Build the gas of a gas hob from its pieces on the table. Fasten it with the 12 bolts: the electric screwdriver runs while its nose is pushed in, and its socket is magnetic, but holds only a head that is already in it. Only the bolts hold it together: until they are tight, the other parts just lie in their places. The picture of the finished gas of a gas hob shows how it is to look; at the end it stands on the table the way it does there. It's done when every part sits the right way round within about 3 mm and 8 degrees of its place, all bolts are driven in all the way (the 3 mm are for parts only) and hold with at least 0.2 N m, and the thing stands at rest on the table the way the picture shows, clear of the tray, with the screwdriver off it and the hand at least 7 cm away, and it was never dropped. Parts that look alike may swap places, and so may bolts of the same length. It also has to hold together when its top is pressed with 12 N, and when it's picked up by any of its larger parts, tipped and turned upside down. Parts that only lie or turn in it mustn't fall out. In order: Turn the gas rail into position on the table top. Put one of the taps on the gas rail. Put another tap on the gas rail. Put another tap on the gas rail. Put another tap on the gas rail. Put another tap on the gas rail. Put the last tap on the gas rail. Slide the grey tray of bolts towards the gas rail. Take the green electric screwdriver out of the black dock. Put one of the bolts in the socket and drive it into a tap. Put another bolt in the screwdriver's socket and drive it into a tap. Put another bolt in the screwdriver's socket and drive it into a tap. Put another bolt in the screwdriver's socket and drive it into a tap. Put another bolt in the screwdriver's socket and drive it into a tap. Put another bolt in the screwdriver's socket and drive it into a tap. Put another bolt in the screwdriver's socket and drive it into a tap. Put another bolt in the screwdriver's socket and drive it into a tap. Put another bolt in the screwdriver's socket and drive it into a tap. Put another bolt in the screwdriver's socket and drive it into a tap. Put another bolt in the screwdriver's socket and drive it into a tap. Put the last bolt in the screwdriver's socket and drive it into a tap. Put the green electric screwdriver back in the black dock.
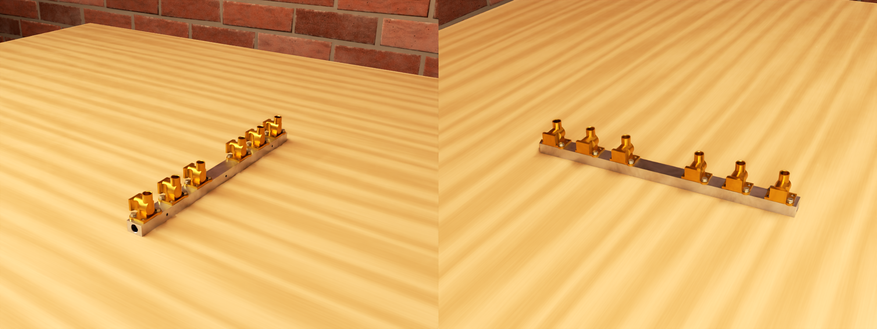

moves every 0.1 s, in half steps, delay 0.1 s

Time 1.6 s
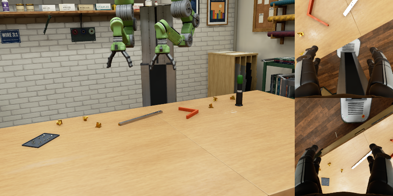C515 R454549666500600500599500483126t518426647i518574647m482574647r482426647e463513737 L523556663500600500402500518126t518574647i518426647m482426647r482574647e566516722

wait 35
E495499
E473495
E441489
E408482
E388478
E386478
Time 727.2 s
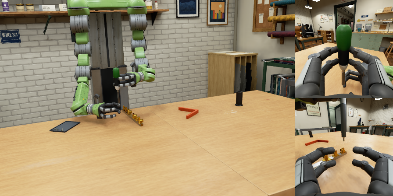C515 R457601586595500468468499405039t518472630i518528630m482528631r482472631e393559670 L459561585435499424424502565022t519518645i518481645m482481645r482518645e486555709

Li499543473m499543473r499456471
Li499543473m499543473r499456471
Li499543473m499543473r499456471
Li499543473m499543473r499456471
Li499543473m499543473r499456471
Li499543473m499543473r499456471
Li499543473m499543473r499456471
Li499543473m499543473r499456471
L501498503i499543473m499544473r499456471
R492498503 L507500509498504499500i499543473m499544473r499456471
R482498508 L516504519498510499500i499543473m499543473r499456471
R475500509 L527508530497518497500i499543473m499543473r499456471
R470500510499500502500t500501500i500499500m500499500r500501500 L535512537495524496500i499543473m499544473r499456471
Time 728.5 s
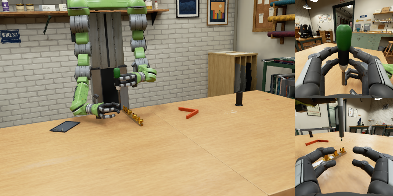C515 R455601586595500468468499405039t518472630i518528630m482528631r482472631e393559671 L460562587433499426426502567022t519518645i518481645m482481645r482518645e487555709

R469500503494498509500 L545514543493530495500i499543473m499544473r499456471
R470498495488494519500t500504500i500498500m500498500r500502500 L552516548491534494500i498543473m499543473r499456471
R460496487480488535500t500502500 L551520552491534494500i498543473m498543473r499456471
R443498480470484549500t500503499i500496499m500495498r500505498 L546524552493534495500i498543473m498543473r499456471
R427498473463480561500t500504498i500493497m500492497r500508497 L535530544495528496500i498543474m498544473r499456472
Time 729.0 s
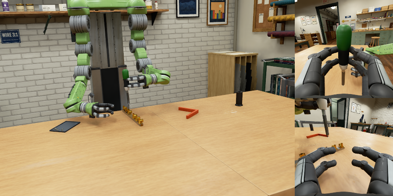C515 R447602586595511472473487404035t518475630i518526630m482527631r482474631e391559671 L471566599416498446446510583021t519518645i518481645m482481645r482518645e493555703

R415498469458478569500t500503499i500494498m500494498r500506498 L523538528497520497500i498543474m498544473r499456472
R411500465456474575500t500504499i500494498m500495498r500506498 L511544517i498543474m498544473r499456472
R411504463458470576500i500497500m500498500r500502500 L503544510499504497500i498543473m498543473r498456471
R413504464463464573500t500504499i500496499m500496499r500504499 L500536506i498543473m498544473r498456471
R414502468467458573500t500503500i500498500m500497500r500502500 L499522504i498543474m498544473r498456472
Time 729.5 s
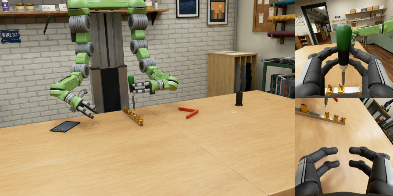C515 R425604577580556478514448416022t518480629i518518628m482519628r482482628e389555666 L477577606409499459459514590021t519518645i518481645m482481645r482518645e498554697

R414502468474450572500t500504500i500496500m500496500r500504500 L499510502500500500500i498543474m498544473r498456472
R414502468479444569500t500504500i500496500m500495500r500505500 Li498543474m498544473r498456472
R414502467486440568500t500504499i500495499m500495499r500505499 Li498543473m498544472r498456471
R418502468491440567500t500504499i500495499m500495499r500505499 Li498543473m498544472r498456471
R423504472492442564500t500504499i500496499m500496499r500504499 Li498543474m498543473r498456472
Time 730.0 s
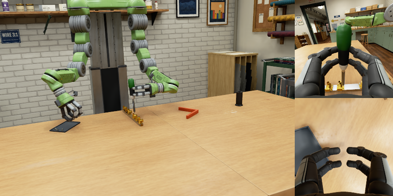C515 R401606569541591489576460449012t518486628i518513628m482513628r482487628e387550652 L477580606409499459459514590021t519518645i518481645m482481645r482518645e498555696

R431506478493448557500t500503500i500496500m500497500r500504500 Li498543474m498543473r498456472
R448518484493460545500t500503500i500497500m500497500r500503500 Li498543474m498544473r498456472
R468530489497472531500t500503500i500497500m500497500r500503500 Li498543474m498544473r498456472
R485536494498486516500t500503500i500497500m500496500r500503500 Li498543474m498544473r498456472
R494532498497494507500t500497503i500504504m500504504r500495504 Li498543473m498544472r498456471
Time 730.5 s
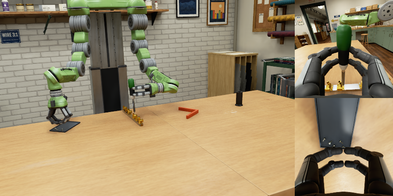C515 R384610563502600493599497487001t518491628i518508627m482508627r482492627e389548644 L477580606409499459459514590021t519518645i518481645m482481645r482518645e498555696

R500520500 Li498543473m498544472r498456471
Li498543474m498544473r498456472
Li498543474m498544473r498456472
Rm500501500 Li498543474m498544473r498456472
Li498543473m498544472r498456471
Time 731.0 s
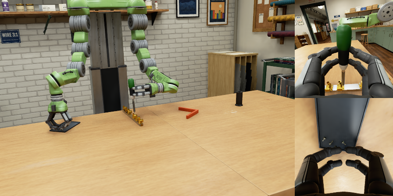C515 R383615562499600492599500489007t518488631i518511631m482512631r482488631e389549644 L477580606409499459459514590021t519518645i518481645m482481645r482518645e498555696

Li498543473m498544472r498456471
Li498543474m498544473r498456472
Li498543474m498544473r498456472
Li498543474m498544473r498456472
Li498543473m498544473r498456472
Li498543473m498544473r498456472
Li498543474m498544473r498456472
Li498543474m498544473r498456472
Li498543474m498544473r498456472
Li498543473m498544473r498456472
Li498543473m498544473r498456472
Li498543474m498544473r498456472
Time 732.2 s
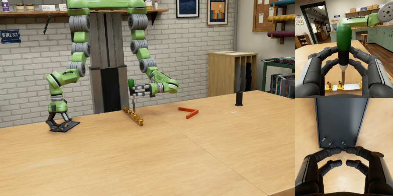C515 R383615562499600492599500489008t518488631i518512631m482512631r482488631e389549645 L477580606409499459459514590021t519518645i518481645m482481645r482518645e498555696

Li498543474m498544473r498456472
L500504500i498543474m498544473r498456472
L500512500i498543473m498544472r498456471
L500516500501500503500i498543473m498544472r498456471
L500514500i498543474m498544473r498457472
L499510502500500500500i498543474m498544473r498457472
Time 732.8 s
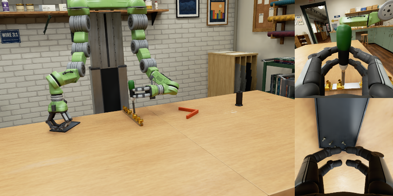C515 R383615562499600492599500489008t518488631i518512631m482512631r482488631e389549645 L477584606409498459459513590021t519518645i518481645m482481645r482518645e499555694

Li498543474m498544473r498457472
Li498543473m498544472r498456472
Li498543473m498544472r498456472
Li498543474m498544473r498456472
Li498543474m498544473r498456472
Li498543474m498544473r498457472
Li498543473m498544472r498457472
Li498543473m498544472r498457472
Li498543473m498544472r498456472
Li498543474m498544473r498456472
Li498543474m498544473r498457472
Li498543473m498544472r498457472
Li498543473m498544472r498457472
Li498543473m498544472r498457472
Li498543473m498544472r498457472
Li498543473m498544472r498457472
L501500503i498543473m498544472r498457472
L502504501i498543473m498544472r498457472
L499504502i498543473m498544472r498457472
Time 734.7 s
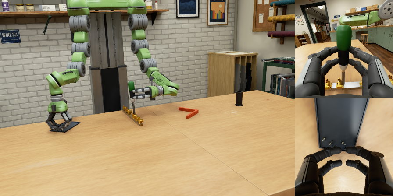C515 R383615562499600492599500489008t518488631i518512631m482512631r482488631e389549645 L477584606409499459459513590021t519518645i518481645m482481645r482518645e499555694

L498502506i498543473m498544472r498457472
L501500503i498543473m498544472r498457472
L504500500i498543473m498544472r498457472
L501498498i498543473m498544472r498457472
L496498499i498543473m498544472r498456472
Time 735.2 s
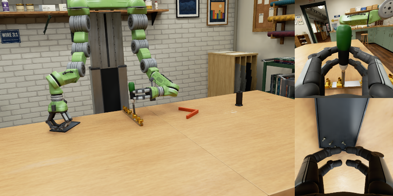C515 R383615562499600492599500489008t518488631i518512631m482512631r482488631e389549645 L477586605409499459459513590021t519518645i518481645m482481645r482518645e500554693

Li498543473m498544472r498456472
L499498502i498543473m498543473r498456472
Li498543473m498543473r498456472
Li498543473m498544472r498456472
Li498543473m498544472r498457472
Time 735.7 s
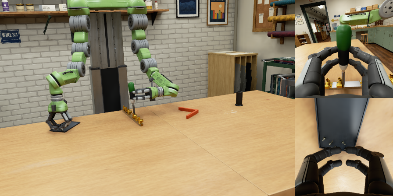C515 R383615562499600492599500489008t518488631i518512631m482512631r482488631e389549645 L476586605409499459459513590021t519518645i518481645m482481645r482518645e500554693

Li498543473m498544472r498457472
Li498543473m498543472r498456472
Li498543473m498543472r498456472
Li498543473m498543472r498456472
Li498543473m498543473r498457472
Li498543473m498543473r498457472
Li498543473m498543473r498457472
Li498543473m498544472r498457472
Li498543473m498544472r498457472
Li498543473m498543473r498457472
Li498543473m498543473r498456472
Li498543473m498543473r498457472
Li498543473m498544472r498457472
Li498543473m498544472r498457472
L503498499503500503500i498543473m498543473r498457472
L504498495507500505500i498543473m498543473r498457472
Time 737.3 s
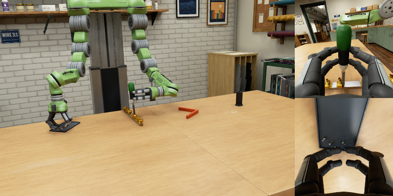C515 R383615562499600492599500489008t518488631i518512631m482512631r482488631e389549645 L476586605409499459459513590021t519518645i518481645m482481645r482518645e500554693

L506498491509500504500i498543473m498544472r498457472
L504498489511500504500i498543473m498544472r498457472
L504500491511500504500i498543473m498544472r498457472
L503500493507500503500i498543473m498544472r498457472
L501500498504500501500i498543473m498543473r498457472
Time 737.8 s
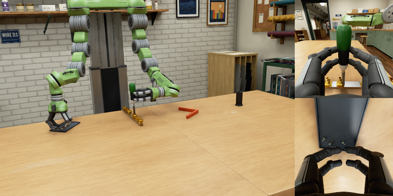C515 R383615562499600492599500489008t518488631i518512631m482512631r482488631e389549645 L478586602409499459459503591021t519518645i518481645m482481645r482518645e501553690

Li498543473m498544472r498457472
Li498543473m498544472r498457472
Li498543473m498544472r498457472
Li498543473m498544472r498457472
Li498543473m498544472r498457472
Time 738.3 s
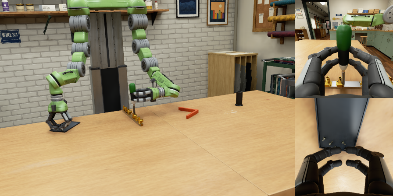C515 R383615562499600492599500489008t518488631i518512631m482512631r482488631e389549645 L478586602409499459459502591021t519518645i518481645m482481645r482518645e502553689

Li498543473m498544472r498457472
L501500503499500502500i498543473m498544472r498457472
L504504501i498543473m498544472r498457472
L505506504i498543473m498544472r498457472
L502508505t500469483i498544473m498543473r498456472
L500510504i498544473m498543472r498456472
Li498544473m498543472r498456472
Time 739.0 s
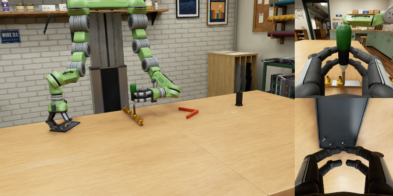C515 R383615562499600491599500489008t518488631i518512631m482512631r482488631e389549645 L479587602409498459459502591021t519518645i518481645m482481645r482519645e503552688

Li498544473m498543472r498456472
L500506506i498544473m498543473r498456472
Li498544473m498543473r498456472
L498506506i498544473m498543472r498456472
Li498543473m498543472r498456472
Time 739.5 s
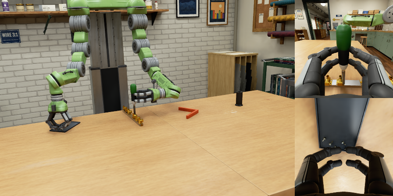C515 R383615562499600491599500489008t518488631i518512631m482512631r482488631e389549644 L479587602409498459459502591021t519518645i518481645m482481645r482519645e503552688

L499506504i498543473m498543472r498456472
L500506504i498543473m498543472r498456472
Li498544473m498543473r498456472
L500506504i498544473m498543473r498456472
Li498544473m498543472r498456472
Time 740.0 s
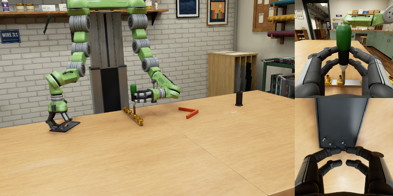C515 R383615562499600491599500489008t518488631i518512631m482512631r482488631e389549644 L479588602409498459459502591021t519518645i518481645m482481645r482519645e503552688

Li498544473m498543473r498456472
L500506504i498544473m498543473r498456472
Li498543473m498543473r498456472
Li498544473m498543473r498456472
Li498544473m498543472r498456471
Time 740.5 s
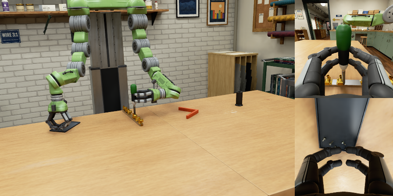C515 R383615562499600491599500489008t518488631i518512631m482512631r482488631e389549644 L479588602409498459459502591021t519518645i518481645m482481645r482519645e503552688

L499506504i498544473m498543472r498456471
Li498543473m498543472r498456471
Li498544473m498543473r498456472
Li498544473m498543473r498456472
L498508506i498544473m498543473r498456472
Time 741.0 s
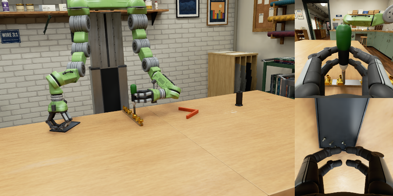C515 R383615562499600491599500489008t518488631i518512631m482512631r482488631e389549644 L479588602409498459459502591021t519518645i518481645m482481645r482519645e503552687

Li498543473m498543472r498456471
Li498543473m498543472r498456471
L500506504i498543473m498543473r498456472
Li498543473m498543473r498456472
Li498543473m498543472r498456471
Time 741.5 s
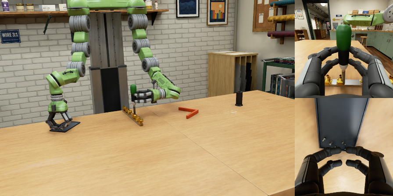C515 R383615562499600491599500489008t518488631i518512631m482512631r482488631e389549644 L479588602409498459459502591021t519518645i518481645m482481645r482519645e503552687

L499506504i498544473m498543472r498456471
Li498543473m498543472r498456471
Li498543473m498543472r498456471
Li498543473m498543473r498456472
Li498544473m498543473r498456472
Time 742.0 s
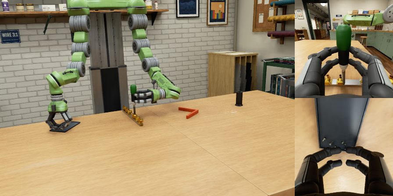C515 R383615562499600491599500489008t518488631i518512631m482512631r482488631e389549644 L479588602409498459459502591021t519518645i518481645m482481645r482519645e503552687

Lt500468482i498541476m498541475r498454470
Lt500467481i498540477m498540476r498453468
Li498541476m498541475r498454469
Li498542475m498542474r498455470
Lt499469483i498543474m498542474r498455470
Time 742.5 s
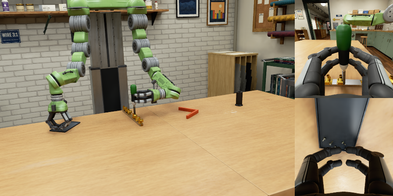C515 R383615562499600491599500489008t518488631i518512631m482512631r482488631e389549644 L479588602409498458458502591021t520518645i518481645m482481645r482519646e503552687

Li498543474m498543474r498455471
Li498543474m498543474r498455471
Li498543474m498543474r498455471
Li498543474m498543474r498455471
Li498543474m498543473r498455470
Li498543474m498543473r498455470
Li498543474m498543473r498455470
Li498543474m498543473r498455470
Li498543474m498543473r498455470
Li498543474m498543473r498455470
Li498543474m498543473r498455470
Li498543474m498543474r498455470
Li498543474m498543474r498455470
L500504504i498543474m498543474r498455470
L500498504i498543474m498543474r498455470
L497494507i498543474m498543474r498455470
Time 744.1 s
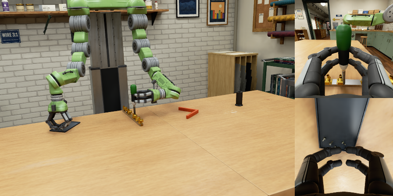C515 R383615562499600491599500489008t518488631i518512631m482512631r482488631e389549644 L479588602409498459459502591021t519518645i518481645m482481645r482519646e503552687

L495496513491500496500i498543474m498543473r498455470
L492498520481500493500i498543474m498543473r498456470
L491500529477500489500i498543474m498543473r498456470
R500498504 L489502532473502487500i498543474m498543473r498456470
L489504532469502486500t500469483i498543474m498543473r498456471
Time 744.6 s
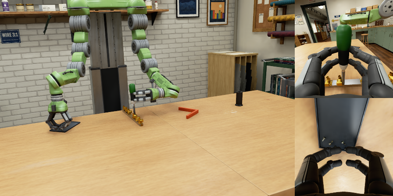C515 R383615562499600492599500489008t518488631i518512631m482512631r482488631e389549645 L477588606409498459459516590021t519518645i518481645m482481645r482519645e501554692

L491506529470500488500i498543474m498543473r498456471
L493506523478500491500i498543474m498543473r498456470
L493500517485500494500i498543474m498543473r498456470
L496486509i498543474m498543473r498456470
L499468504i498543474m498543473r498456470
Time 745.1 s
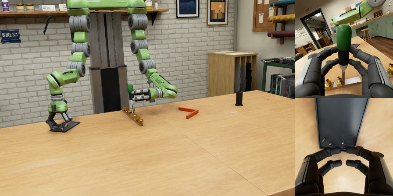C515 R383615562499600492599500489008t518488631i518512631m482512631r482488631e389550645 L475588611409497459461537584021t519518645i518481645m482481645r482519645e497557699

L498454499502498501500i498543474m498543473r498456471
L491448490504494501500i498543474m498543473r498456471
L480448473510486508500i498543474m498543473r498456471
L471452459515480512500i498543474m498543473r498456471
L467458453516476513500i498543474m498543473r498456471
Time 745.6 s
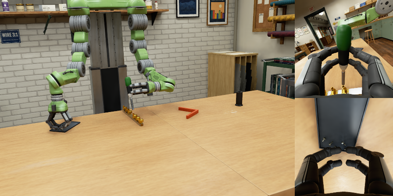C515 R383615562499600492599500489008t518488631i518512631m482512631r482488631e389550645 L472577607412497453454531583021t519518645i518481645m482481645r482519645e494557702

L467458453516474513500i498543474m498543473r498456471
L468460455518472514500i498543474m498543473r498456471
L469462458516474513500i498543474m498543473r498456471
L470464460515476512500i498543474m498543473r498456471
L474468462513478511500i498543474m498543473r498456471
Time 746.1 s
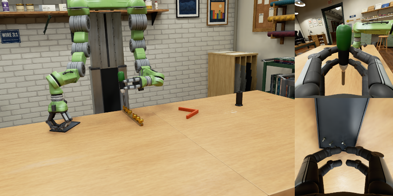C515 R383615562499600492599500489008t518488631i518512631m482512631r482488631e389550645 L464567594425497434435512575021t519518645i518481645m482481645r482519645e489557708

L476472467512482509500i498543474m498543473r498456471
L480478473508486507500i498543474m498543473r498456471
L488482482505490504500i498543474m498543473r498456471
L492490493505494504500i498543474m498543473r498456471
L496494499i498543474m498543473r498456471
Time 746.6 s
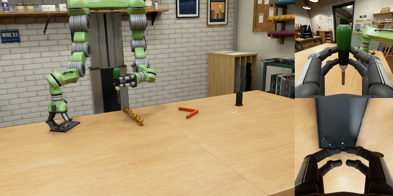C515 R383615562499600492599500489008t518488631i518512631m482512631r482488631e389549645 L459562586434499425425502566021t519518645i518481645m482481645r482518645e487556709

L499498502500498500500i498543474m498543473r498456471
L501498503i498543474m498543473r498456471
Li498543474m498543473r498456471
Li498543474m498543473r498456471
Li498543474m498543473r498456471
Li498543474m498543473r498456471
Li498543474m498543473r498456471
Li498543474m498543473r498456471
Li498543474m498543473r498456471
